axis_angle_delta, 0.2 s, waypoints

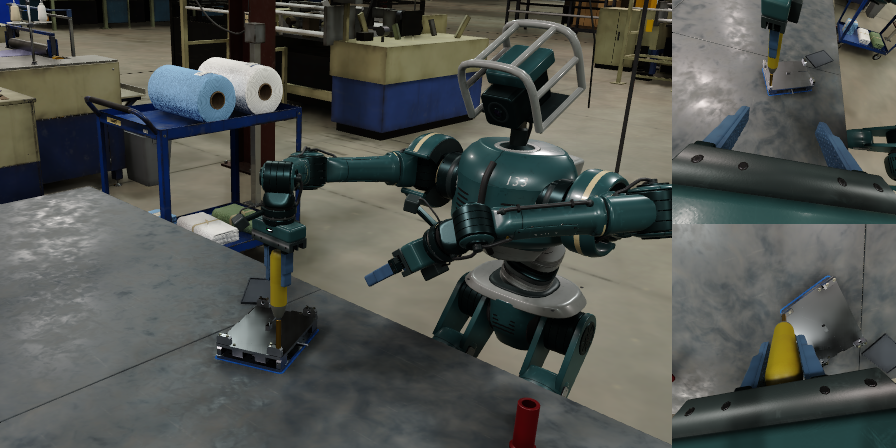R 566 -194 219, 0 0 -100, 1 -100 0, 34. L 513 48 297, 1 -78 -63, -100 -2 0, 90. Base. Camera 1440 791 816, -68 -65 -34, -70 72 3

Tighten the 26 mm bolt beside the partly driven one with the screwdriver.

right position: 0.1 -0.1 -0.7; rotation: -0.40 0.79 -0.46 0.1; gripper: 0.0
left position: 0.1 0.0 -0.1; rotation: 0.57 0.70 0.43 0.2
